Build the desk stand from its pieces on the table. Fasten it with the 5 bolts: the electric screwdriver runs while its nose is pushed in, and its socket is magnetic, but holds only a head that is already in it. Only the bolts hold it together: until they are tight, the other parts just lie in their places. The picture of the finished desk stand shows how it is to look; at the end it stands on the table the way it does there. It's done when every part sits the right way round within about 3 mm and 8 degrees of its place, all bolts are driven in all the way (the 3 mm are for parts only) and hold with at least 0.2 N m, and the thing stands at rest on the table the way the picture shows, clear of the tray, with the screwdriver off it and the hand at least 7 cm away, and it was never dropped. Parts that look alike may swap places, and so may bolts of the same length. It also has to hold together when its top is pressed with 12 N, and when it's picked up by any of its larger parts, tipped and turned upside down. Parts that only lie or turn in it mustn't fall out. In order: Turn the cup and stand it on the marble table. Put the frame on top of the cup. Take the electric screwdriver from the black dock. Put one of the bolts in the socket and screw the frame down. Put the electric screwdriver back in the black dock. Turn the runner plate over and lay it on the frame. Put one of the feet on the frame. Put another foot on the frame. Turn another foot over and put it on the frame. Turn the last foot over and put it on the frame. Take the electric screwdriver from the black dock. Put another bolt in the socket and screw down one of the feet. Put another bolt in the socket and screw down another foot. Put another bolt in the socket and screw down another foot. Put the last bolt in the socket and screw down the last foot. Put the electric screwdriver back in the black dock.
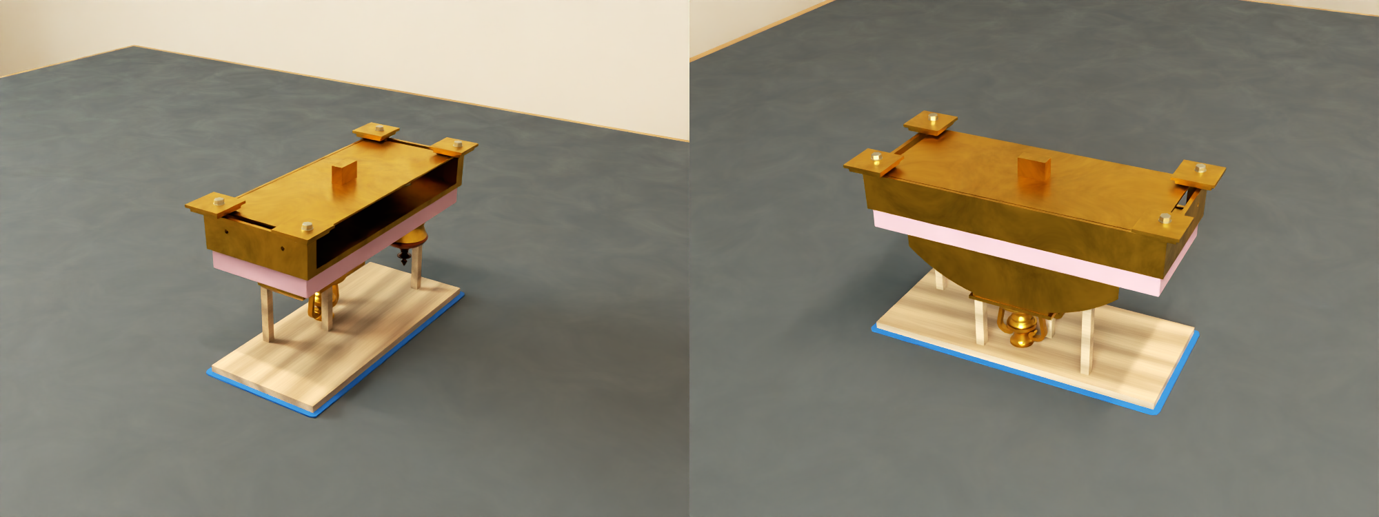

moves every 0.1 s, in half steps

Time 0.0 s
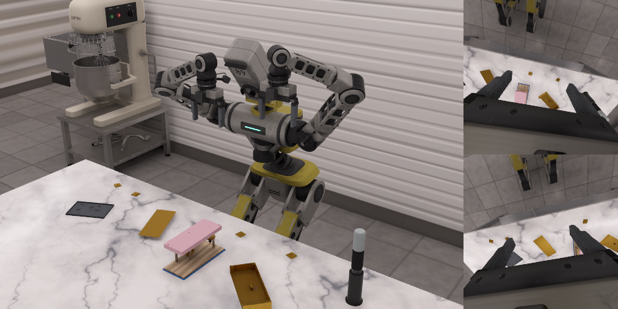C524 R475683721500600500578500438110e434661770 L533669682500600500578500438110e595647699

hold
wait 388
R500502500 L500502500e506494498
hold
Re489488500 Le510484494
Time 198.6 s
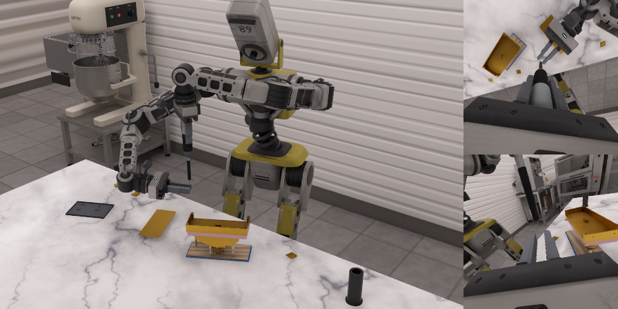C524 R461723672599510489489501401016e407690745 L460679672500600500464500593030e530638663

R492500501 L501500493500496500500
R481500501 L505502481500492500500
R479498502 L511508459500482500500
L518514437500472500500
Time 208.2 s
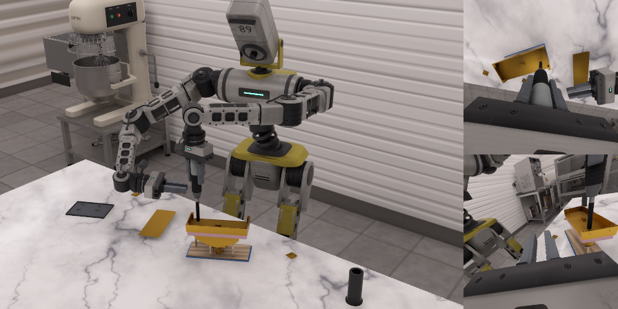C524 R458723672599510489489501401016e407690745 L468700640500600499423501563030e539650655

hold
L501498497
L504498499
L505498502
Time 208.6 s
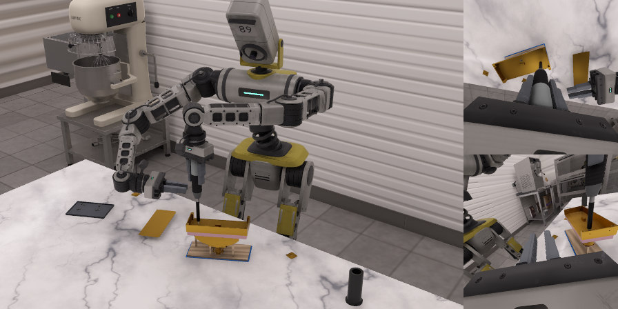C524 R458723672599510489489501401016e407690745 L469700640500600499423500563030e539650654

L501498504
L499498503
L497498503
L496498501
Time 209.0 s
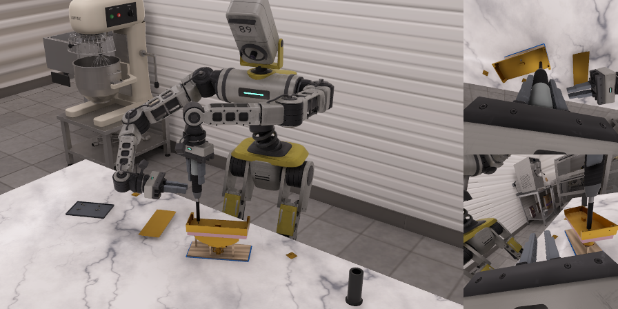C524 R458723672599510489489501401016e407690745 L468700640500600499423501563030e539650654

L497500499
L499504498
L502504499501500502500
hold
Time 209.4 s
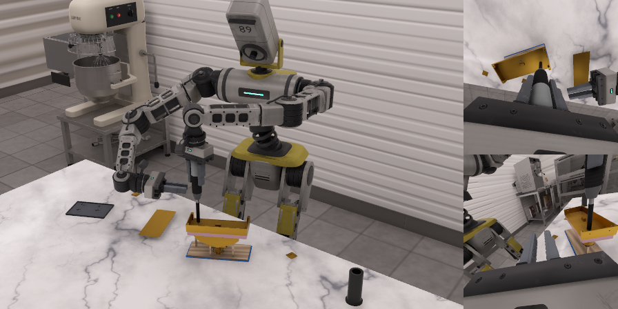C524 R458723672599510489489501401016e407690745 L468701640500600499423501563030e539650654

L500498500
hold
hold
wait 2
L500502500
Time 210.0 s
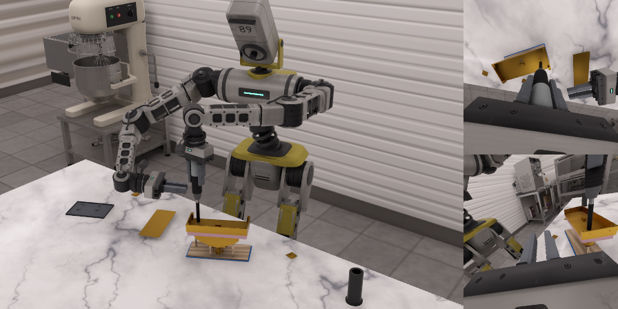C524 R458723672599510489489501401016e407690745 L468701640500600499423500563030e539650654

L500506500
L500508500
L500510500
hold
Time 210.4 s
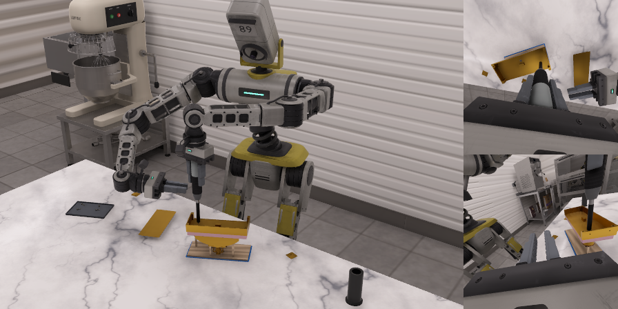C524 R458723672599510489489500401016e407690745 L468701640500600499423500563030e539650654

L498510501
hold
L498510501
hold
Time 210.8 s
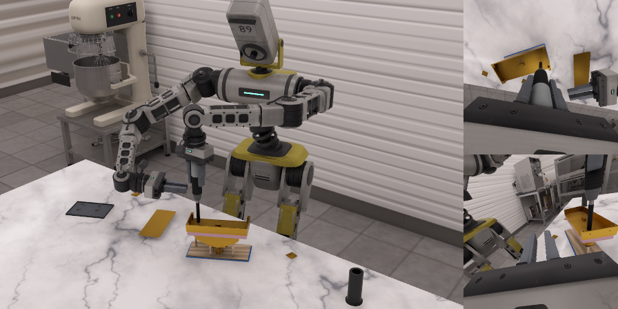C524 R458723673599510489489500401016e407690745 L468702640500600499423501563030e539650654

L500510500
L500512500
hold
hold
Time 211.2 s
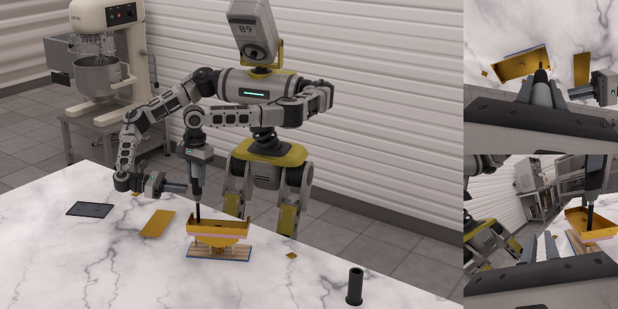C524 R458723673599510489489500401016e407690745 L469702640500600499423501563030e539651654

hold
L497512499
hold
hold
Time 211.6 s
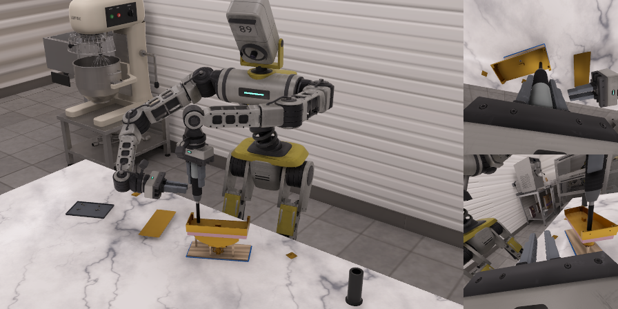C524 R458723673599510489489500401016e407690745 L468702640500600499423501563030e539651654

L500512500
hold
hold
hold
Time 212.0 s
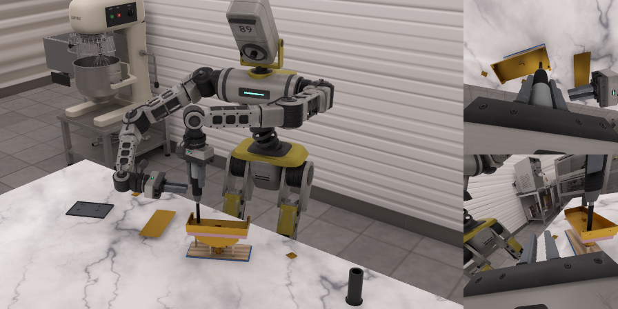C524 R458723673599510489489500401016e407690745 L468702640500600499423501563030e539651654

hold
hold
hold
hold
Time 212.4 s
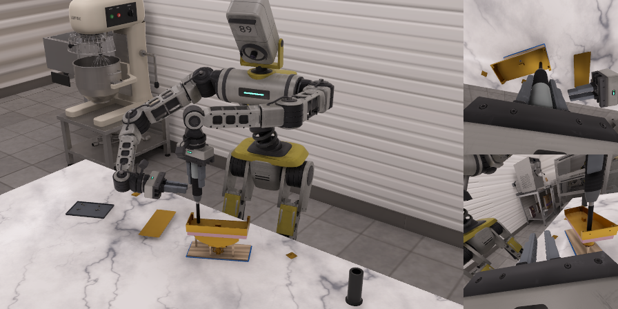C524 R458723673599510489489500401016e407690745 L468703640500600499423501563030e539651654

L498512501
hold
hold
hold
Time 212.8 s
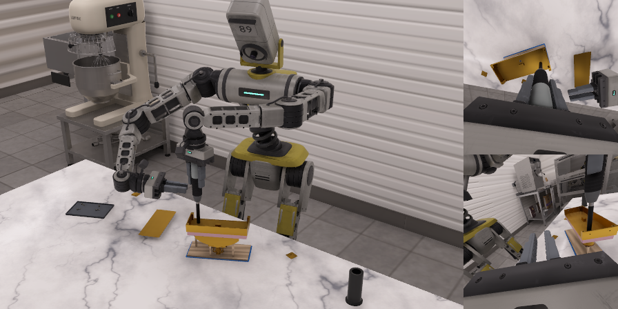C524 R458723673599510489489500401016e407690745 L468703640500600499423501563030e539651654

L500512500
hold
hold
hold
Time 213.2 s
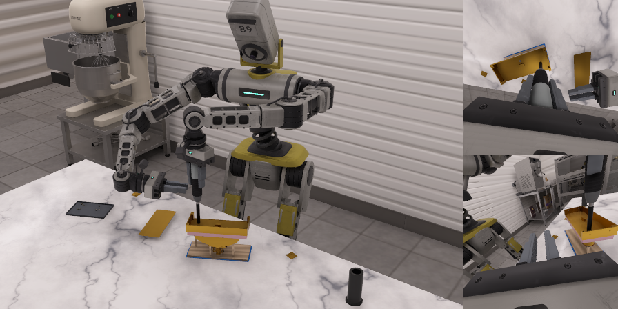C524 R458723673599510489489500401016e407690745 L468703640500600499423501563030e539651654

L498512501
hold
hold
L500512500
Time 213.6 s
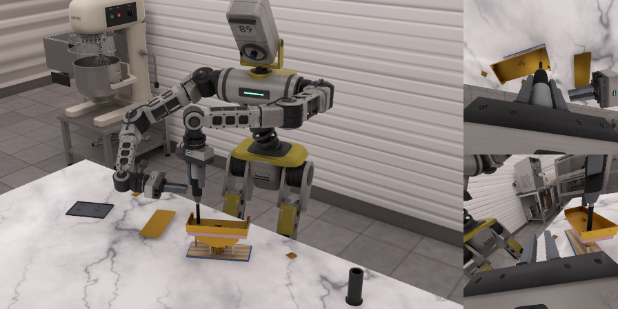C524 R458723673599510489489500401016e407690745 L468703640500600499422501563030e539651654

hold
hold
hold
L498514501
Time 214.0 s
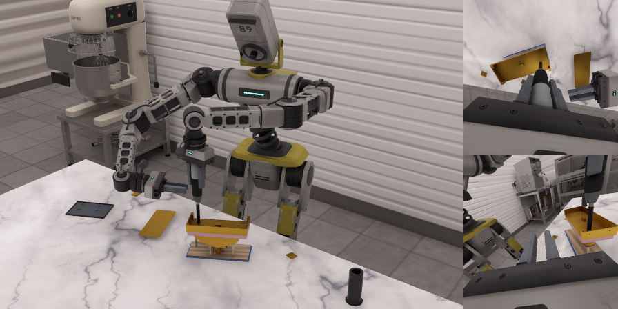C524 R458723673599510489489500401016e407690745 L468703640500600499422501563030e539651654

hold
hold
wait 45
L500510500
L498506501
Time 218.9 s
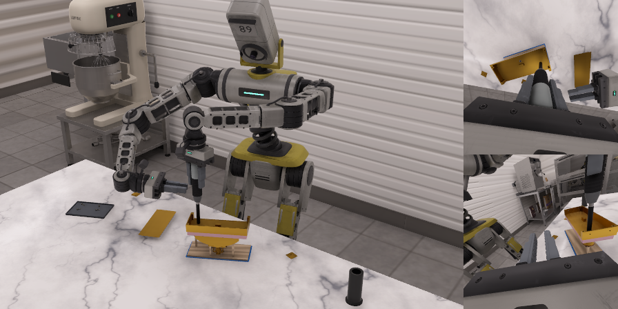C524 R458723673599510489489500401016e407690745 L468703640500600499423501563030e539651654

L498502501
L498500501
L498492501
L498482501
